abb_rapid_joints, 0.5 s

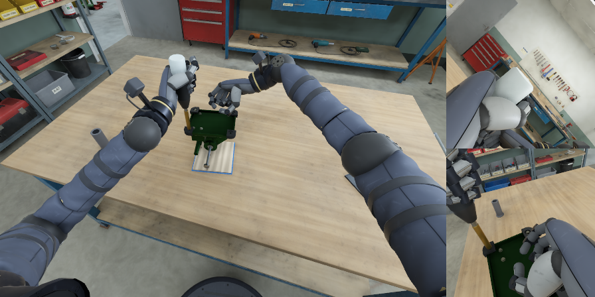R joints 72 6 -59 46 108 -72 -8, 601 89 241, -57 44 -69, 61 79 0, 6, tips 17 32 107, 18 62 108, 7 43 74, -10 40 66, -22 39 59. L joints 27 37 -30 125 -11 -39 138, 587 118 387, 60 -80 8, -78 -60 -15, 0, tips 36 -64 103, 20 -34 73, 6 -33 73, -8 -28 69, -21 -28 68. Torso joints 690. Base. Head 7 50. Camera 127 10 637, 64 8 -77, 12 -99 0
T_ROB_R: MoveAbsJ [72.1,5.7,-58.9,45.8,108.2,-71.9,-8.4], vmax, fine, tool0;
T_ROB_R: g_MoveTo 6.1;
T_ROB_R: Set_thumb [17.4,31.7,106.6];
T_ROB_R: Set_index [18.1,62.2,107.5];
T_ROB_R: Set_middle [6.5,43.4,73.8];
T_ROB_R: Set_ring [-10.0,40.2,65.7];
T_ROB_R: Set_little [-21.7,39.3,59.4];
T_ROB_L: MoveAbsJ [26.8,36.8,-30.4,124.7,-11.4,-39.2,138.0], vmax, fine, tool0;
T_ROB_L: g_MoveTo 0.0;
T_ROB_L: Set_thumb [36.5,-64.1,102.6];
T_ROB_L: Set_index [19.7,-34.3,73.0];
T_ROB_L: Set_middle [6.0,-33.0,72.9];
T_ROB_L: Set_ring [-8.4,-28.4,69.2];
T_ROB_L: Set_little [-20.7,-27.6,68.1];
Set_torso [690.1];
Set_base [0.0,0.0,0.0];
Set_head [7.0,50.0];

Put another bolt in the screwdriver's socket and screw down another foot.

T_ROB_R: MoveAbsJ [72.0,8.2,-60.2,49.4,108.7,-70.1,-4.8], vmax, fine, tool0;
T_ROB_R: g_MoveTo 10.1;
T_ROB_R: Set_thumb [17.4,28.7,106.6];
T_ROB_R: Set_index [17.1,65.2,107.5];
T_ROB_R: Set_middle [6.5,43.5,74.0];
T_ROB_R: Set_ring [-10.0,40.2,65.8];
T_ROB_R: Set_little [-21.6,39.3,59.5];
T_ROB_L: MoveAbsJ [27.4,36.7,-30.9,124.5,-11.0,-39.7,137.5], vmax, fine, tool0;
T_ROB_L: Set_thumb [33.9,-73.9,96.3];
T_ROB_L: Set_index [22.3,-44.3,53.1];
T_ROB_L: Set_middle [5.4,-44.0,54.8];
T_ROB_L: Set_ring [-10.5,-42.4,50.2];
T_ROB_L: Set_little [-21.9,-40.4,46.8];
Set_torso [686.8];
